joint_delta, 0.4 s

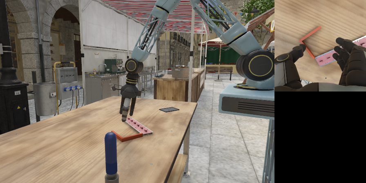R joints -17 36 -1 117 8 17 70, 661 185 877, 17 8 -98, 48 -88 1, 95, tips 0 -61 176, 30 58 178, 0 58 178, -30 58 178. Torso joints 516. Base. Camera 82 1012 1177, 51 -84 -16, -86 -52 0

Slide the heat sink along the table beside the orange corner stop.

R433517383472550569688501t500500500i500501500m500500500r500500500 T499 B500500500
